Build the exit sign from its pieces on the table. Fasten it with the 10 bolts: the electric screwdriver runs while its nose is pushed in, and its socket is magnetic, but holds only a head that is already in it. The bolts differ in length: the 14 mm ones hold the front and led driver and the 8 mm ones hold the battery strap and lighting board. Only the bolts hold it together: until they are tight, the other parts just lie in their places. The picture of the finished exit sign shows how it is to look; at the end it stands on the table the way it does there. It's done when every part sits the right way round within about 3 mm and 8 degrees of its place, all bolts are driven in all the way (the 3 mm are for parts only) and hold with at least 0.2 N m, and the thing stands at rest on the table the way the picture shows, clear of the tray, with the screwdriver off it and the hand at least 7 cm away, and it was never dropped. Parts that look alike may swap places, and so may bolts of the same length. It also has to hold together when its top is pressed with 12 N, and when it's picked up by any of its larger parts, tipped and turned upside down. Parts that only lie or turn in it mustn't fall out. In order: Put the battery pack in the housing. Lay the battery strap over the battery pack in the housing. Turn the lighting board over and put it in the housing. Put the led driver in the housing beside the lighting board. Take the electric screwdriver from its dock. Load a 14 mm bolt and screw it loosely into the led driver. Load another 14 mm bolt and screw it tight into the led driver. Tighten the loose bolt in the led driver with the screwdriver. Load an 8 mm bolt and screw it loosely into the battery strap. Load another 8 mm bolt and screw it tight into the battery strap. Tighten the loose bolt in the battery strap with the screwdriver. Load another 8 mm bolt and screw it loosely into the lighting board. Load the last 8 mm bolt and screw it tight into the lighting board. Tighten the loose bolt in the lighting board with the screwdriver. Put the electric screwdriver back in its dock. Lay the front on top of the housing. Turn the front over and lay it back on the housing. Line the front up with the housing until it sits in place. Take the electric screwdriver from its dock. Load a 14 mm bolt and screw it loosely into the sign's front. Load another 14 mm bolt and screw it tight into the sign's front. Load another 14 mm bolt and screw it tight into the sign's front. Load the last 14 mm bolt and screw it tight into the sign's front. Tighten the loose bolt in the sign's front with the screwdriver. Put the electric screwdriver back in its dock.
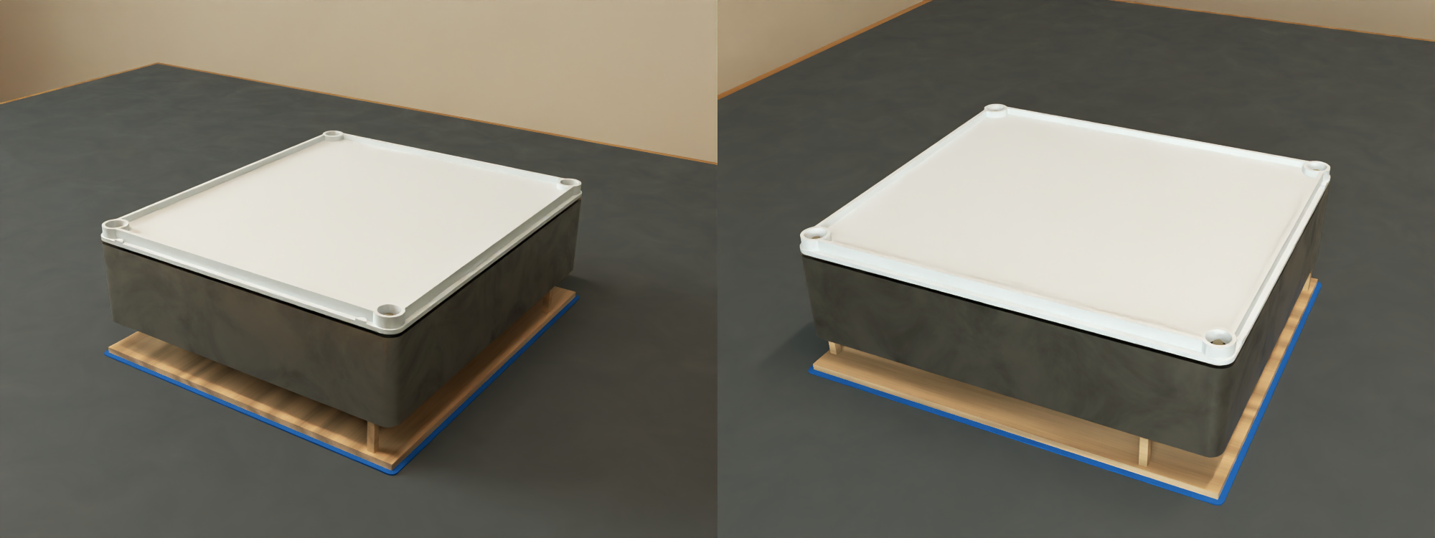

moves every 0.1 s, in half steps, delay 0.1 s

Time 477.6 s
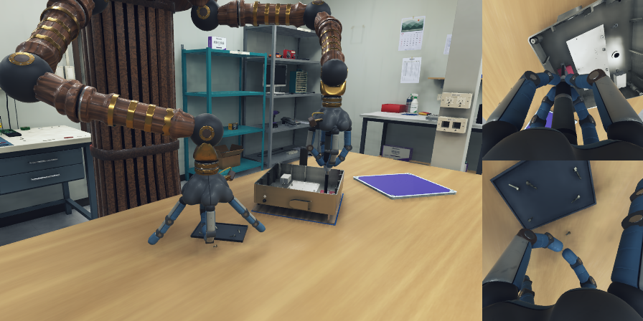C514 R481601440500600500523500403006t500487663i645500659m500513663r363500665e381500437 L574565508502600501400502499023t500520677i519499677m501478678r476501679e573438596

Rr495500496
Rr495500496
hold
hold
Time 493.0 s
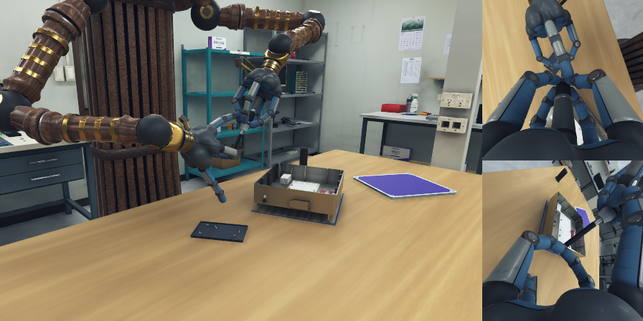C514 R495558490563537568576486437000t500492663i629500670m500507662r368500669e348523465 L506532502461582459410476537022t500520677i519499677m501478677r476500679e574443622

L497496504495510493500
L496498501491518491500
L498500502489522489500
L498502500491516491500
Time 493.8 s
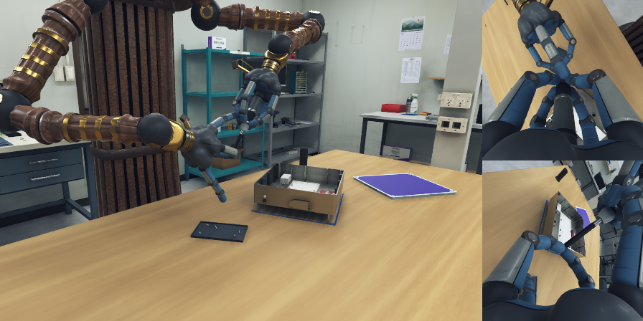C514 R495557490563538568576486437000t500492662i630500669m499508663r368500669e348523464 L506532502461582458416488554022t500520677i519499677m501478677r476501679e574443623

Re504500499 L498498502489522489500
L498500500491520489500
L498502500493514493500
L498508502
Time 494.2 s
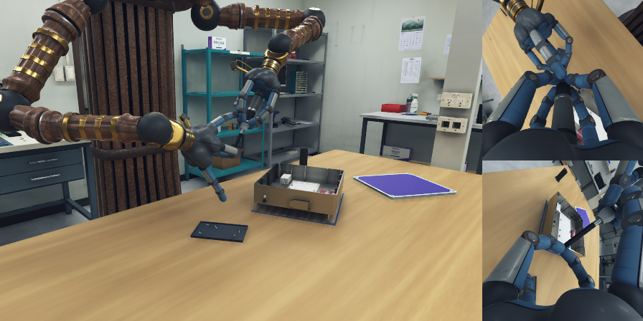C514 R495557490563538568576486437000t500492663i630500669m499508663r368500669e348522464 L506532502461582458424497565022t500520677i519499677m501478677r476501679e574440621

L496506499498502498500
L494508497
L495508495
hold
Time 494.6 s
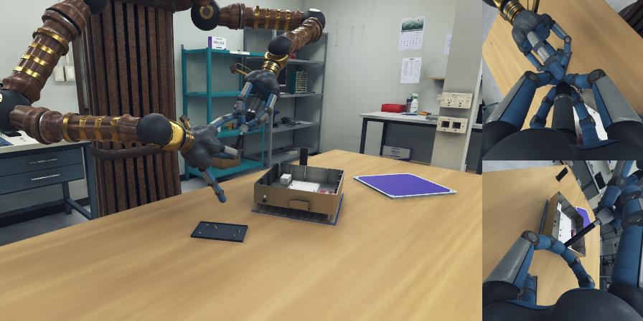C514 R495558490563538568576486437000t500492663i630500669m499508663r368500669e348523464 L506533502461582458426499567022t500520677i519499677m501478677r476501679e574442621

L496502499
L500496502
Rm502498499 L501488506
Rm501499500 L503484508
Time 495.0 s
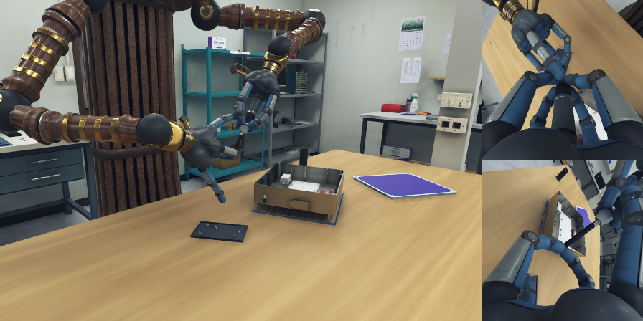C514 R495558490563538568576486437000t500492663i630500669m499506661r368500669e348523464 L506533501461582458426499567022t500520677i519499677m501478677r476501679e574442621

L505482509
Rr494500496 L507482509
Rm500499499 L503484508
hold
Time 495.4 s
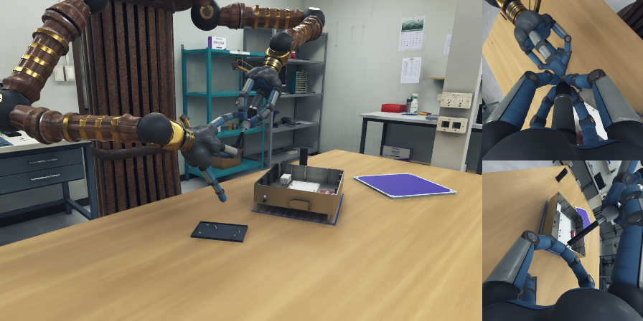C514 R495557490563538568576486437000t500492663i630500669m500506662r368500669e348523464 L507530503461582458426500567022t500520677i519499677m501478677r476501679e574440624

L500494502
hold
hold
hold
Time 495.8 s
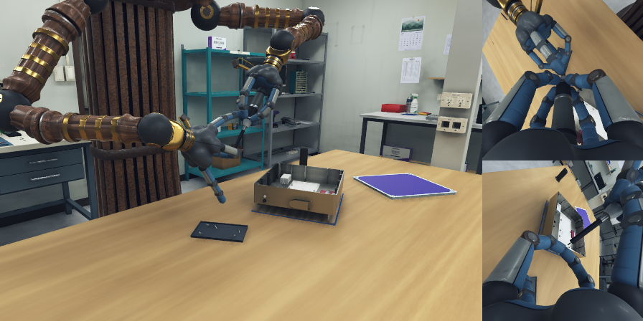C514 R495557490563538568576486437000t500492663i630500669m500506661r364500666e348523464 L508529503461582458426499567022t500520677i519499677m501478677r476501679e574439624

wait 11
Lm496533477
hold
hold
Li469500477
hold
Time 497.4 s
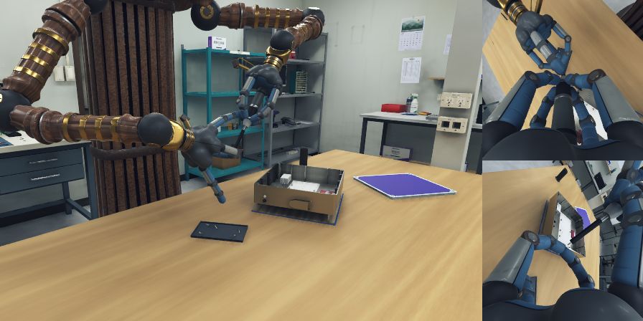C514 R495557490563538568576486437000t500492663i630500669m500506661r364500666e348523464 L508529503461582458426499567022t500520677i519499677m501478677r476501679e574439624

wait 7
Lr537499473
hold
hold
hold
hold
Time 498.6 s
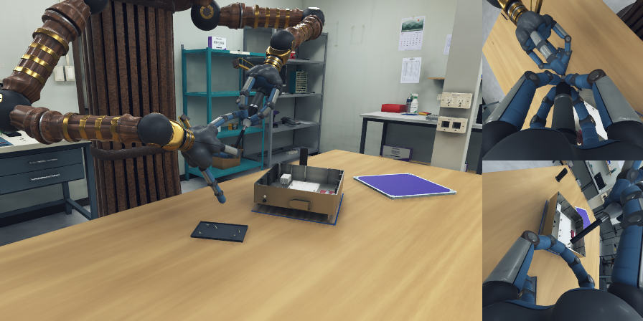C514 R495557490563538568576486437000t500492663i630500669m500506661r364500666e348523464 L508529503461582458426499567022t500520677i519499677m501478677r476501679e574439624

hold
hold
hold
hold
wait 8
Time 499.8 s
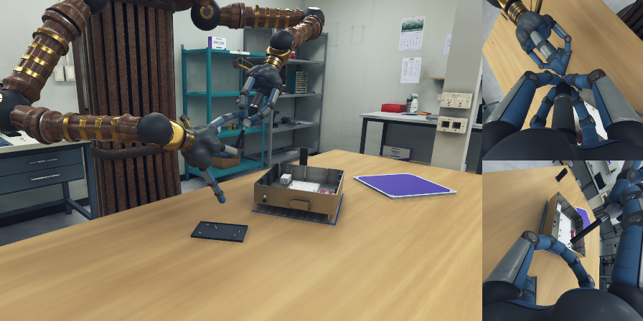C514 R495557490563538568576486437000t500492663i630500669m500506661r364500666e348523464 L508529503461582458426499567022t500520677i519499677m501478677r476501679e574439624

hold
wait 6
R496502499i502500499r497500498 L503498506
R493506495495502505500t500498499i507500495m500503500r495500496 L514502516502498500500
R487510488490504513500t500494500i512500491m500507501r492500493 L529506524504494499500
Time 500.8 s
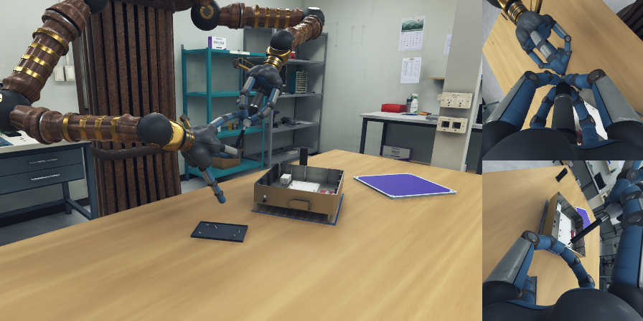C514 R495558490563538568576486437000t500492663i630500669m500506661r364500666e348523464 L508529504461582458426499567022t500520677i519499677m501478677r476501679e574439625

R480516481485504518500t500493500i513500491m500509501 L549512525511486495500
R477524473481506524500m500507502r494500494 L564518517517478492500e501468492
R478526471478508527500i505500496 L569518499524472489500
R478528469476508529500 L568518487528466488500
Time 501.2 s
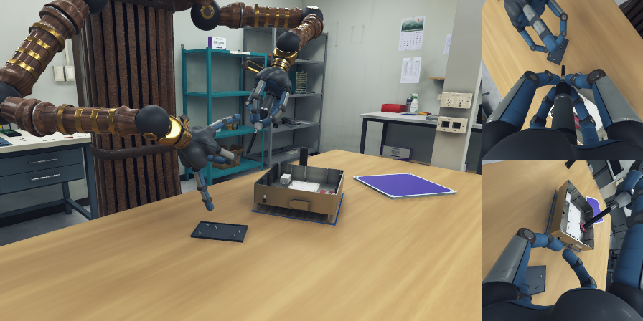C514 R491562486559553561575490435009t500485663i644500659m500514662r357500660e346516457 L519532508468586461419497559022t500520677i519499677m501478677r476501679e574436629

R478530467476506529500r499500499e514456443 L565516480530464486500
R478528469478506527500 L561514480530464486500r538498473e499462417
R477528473478508527500 L559514482530464486500
R477530475476508529500 L561516482528464486500m497533476e491476412
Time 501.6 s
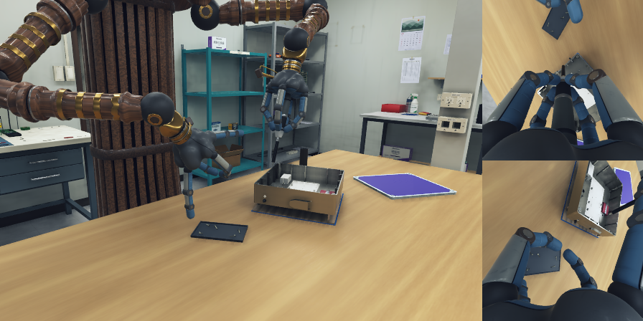C514 R486570478548574547573495432011t500485662i646500658m500515663r354500657e348506446 L534537505484595475406494535022t500520677i519499677m501478677r476501679e574428614

R477532473476508529500 L563520482528464486500
R478530471476506527500 L559526484526468487500
R480528471476506527500 L546536486521474491500e489514428
R479530473476508529500 L531550494515482492500
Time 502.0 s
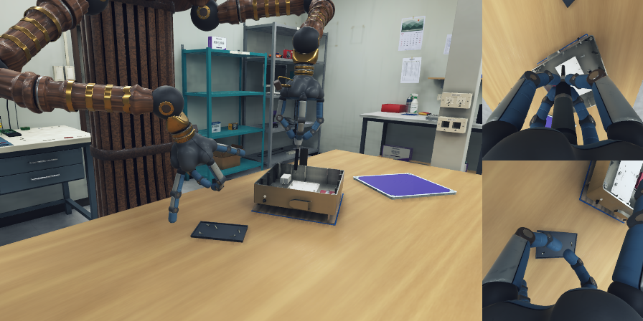C514 R481578470533589530570498429011t500485662i646500658m500515663r354500657e354500439 L549543501497600493400498508022t500520677i519499677m501478677r476500679e573426597

R477532475476508529500 L514560500507492495500e495538463
R477534477476508529500e561486478 L505562507502498498500
R479536479478506527500 L501558506e496540483
R480544481481506524500e558502489 L499550506
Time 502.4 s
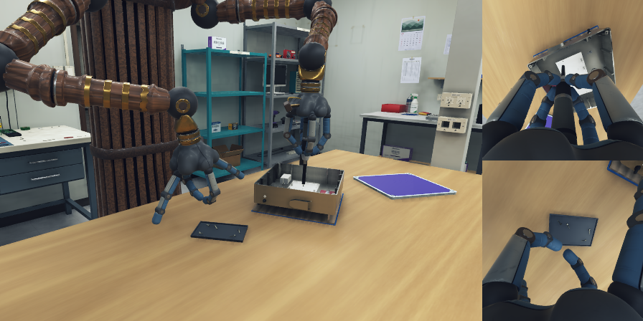C514 R476585463514598512566499425011t500485662i646500658m500515663r354500657e365495435 L554556501500600501400500499022t500520677i519499677m501478677r476500679e571433589

R486550482485504518500 L500530502498500498500r538499473
R491550491491502511500 L498516502
R494540499495502505500 Lt500479487m496533477
R498520502498500502500
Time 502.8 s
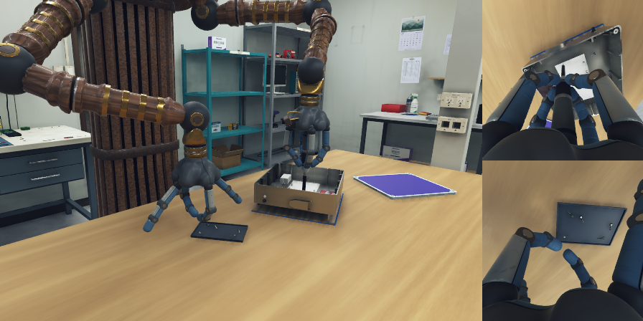C514 R472596459501600501563500423011t500485662i646500658m500515663r354500657e374497434 L554565501501600501400501499022t500520677i519499677m501478677r476501679e571437587

L498496502
hold
hold
hold
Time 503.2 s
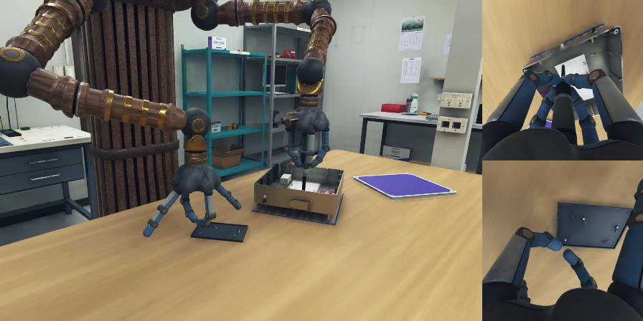C514 R472599459500600500563500423011t500485662i646500658m500515663r354500657e375498435 L554565501501600500400501499022t500520677i519499677m501478677r476501679e571437587

R498500502
hold
hold
R500498502
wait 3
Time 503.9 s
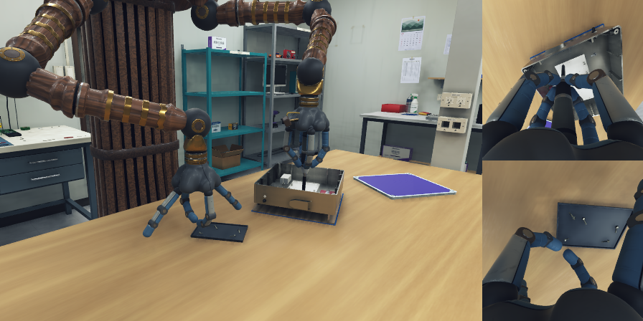C514 R472599459500600500563500423011t500485662i646500658m500515663r354500657e375498435 L554565501501600500400501499022t500520677i519499677m501478677r476501679e571437587

hold
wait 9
Li469499478
hold
hold
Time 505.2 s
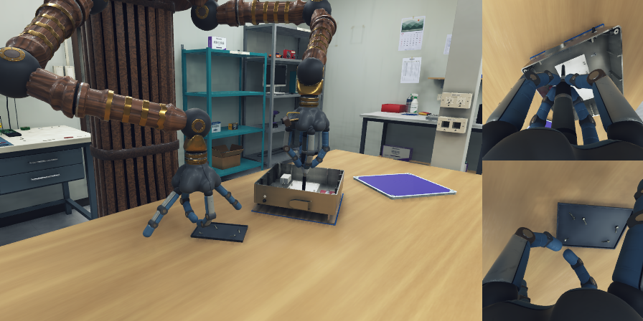C514 R472599459500600500563500423011t500485662i646500658m500515663r354500657e375498435 L554565501501600500400501499022t500520677i519499677m501478677r476501679e571437587

hold
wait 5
L500498502
L500502502
L498504502
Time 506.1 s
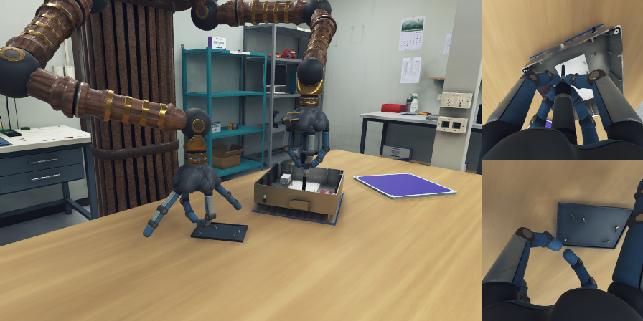C514 R472599459500600500563500423011t500485662i646500658m500515663r354500657e375498435 L554565501501600500400501499022t500520677i519499677m501478677r476501679e571437587

L496504499
L498502500
hold
L500498502
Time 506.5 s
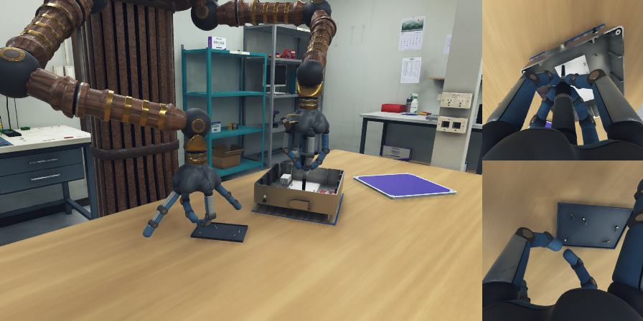C514 R472599459500600500563500423011t500485662i646500658m500515663r354500657e375498435 L554566501501600501400501499022t500520677i519499677m501478677r476501679e571439587

hold
hold
L498496502
hold
hold
hold
Lm495533477
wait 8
L500498502
Lr538498472
L497500504
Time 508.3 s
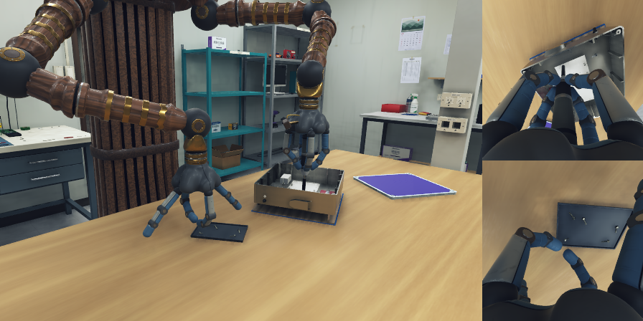C514 R472599459500600500563500423011t500485662i646500658m500515663r354500657e375498435 L554567501501600500400501499022t500520677i519499677m501478677r476501679e571439587

L497500504
L499500504
L499500506i469500478
L499502504m496533477
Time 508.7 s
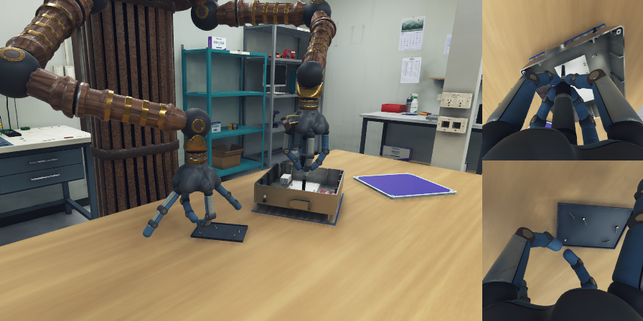C514 R472599459500600500563500423011t500485662i646500658m500515663r354500657e375498435 L554567501501600500400501499022t500520677i519499677m501478677r476501679e571439587

L497502504
hold
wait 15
L499500506
L497500506
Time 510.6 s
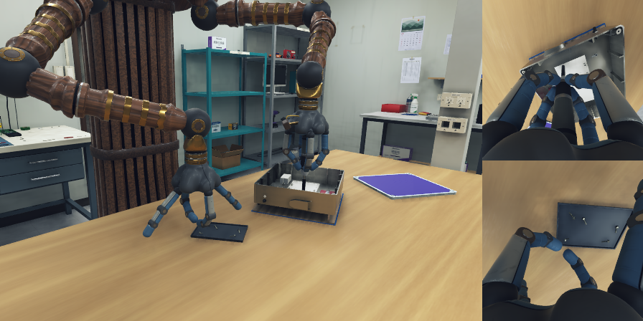C514 R472599459500600500563500423011t500485662i646500658m500515663r354500657e375498435 L554567501501600500400501499022t500520677i519499677m501478677r476501679e571439587

L496500503
L496500501
L494500499
L496500497
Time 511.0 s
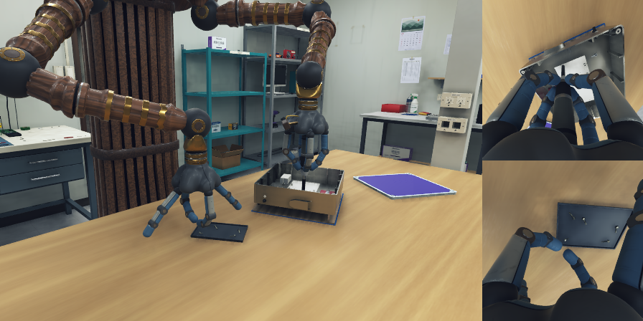C514 R472599459500600500563500423011t500485662i646500658m500515663r354500657e375498435 L553567502501600500400501499022t500520677i519499677m501478677r476500679e571439588

L500500498
L502498500
L504498503i470500478
hold
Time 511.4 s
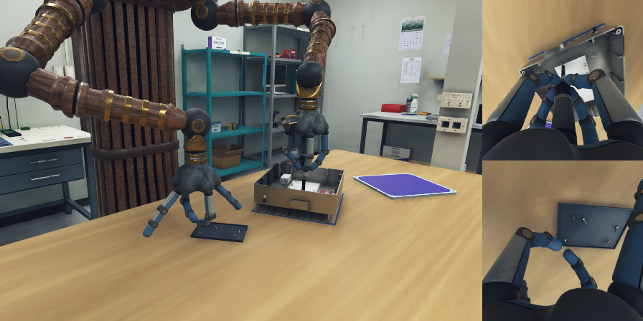C514 R472599459500600500563500423011t500485662i646500658m500515663r354500657e375498435 L553567501501600501400501499022t500520677i519499677m501478677r476500679e571440587

L501498504
L499498506
hold
L497498504
